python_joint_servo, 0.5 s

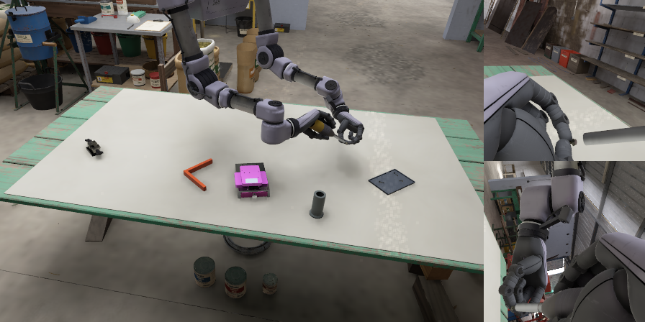R joints 10 -5 83 80 -67 -127, 538 0 214, 67 55 -49, -25 80 55, 24, tips 14 25 124, 22 64 125, 5 64 125, -12 59 122, -31 59 109. L joints 12 -5 73 50 -34 -6, 592 82 139, 25 -74 -62, -97 -18 -17, 0, tips 16 -40 108, 21 -50 109, 5 -45 65, -12 -42 57, -28 -39 52. Torso joints 605. Base. Camera 986 -999 827, -52 63 -58, 76 65 1
right.servo_j([0.176, -0.083, 1.456, 1.397, -1.167, -2.221])
right.gripper.move(0.024)
right.move_thumb(0.014, 0.025, 0.124)
right.move_index(0.022, 0.064, 0.125)
right.move_middle(0.005, 0.064, 0.125)
right.move_ring(-0.012, 0.059, 0.122)
right.move_little(-0.031, 0.059, 0.109)
left.servo_j([0.209, -0.092, 1.276, 0.865, -0.598, -0.105])
left.gripper.move(0.000)
left.move_thumb(0.016, -0.040, 0.108)
left.move_index(0.021, -0.050, 0.109)
left.move_middle(0.005, -0.045, 0.065)
left.move_ring(-0.012, -0.042, 0.057)
left.move_little(-0.028, -0.039, 0.052)
torso.move(0.605)
base.move(0.000, 0.000, 0.000)

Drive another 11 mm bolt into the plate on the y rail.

right.servo_j([0.176, -0.083, 1.459, 1.393, -1.168, -2.217])
right.gripper.move(0.009)
right.move_thumb(0.018, 0.063, 0.108)
right.move_index(0.021, 0.045, 0.118)
right.move_middle(0.004, 0.049, 0.119)
left.servo_j([0.198, -0.111, 1.316, 0.785, -0.628, -0.054])
left.move_thumb(0.017, -0.043, 0.107)
left.move_index(0.021, -0.047, 0.107)
left.move_little(-0.027, -0.039, 0.053)
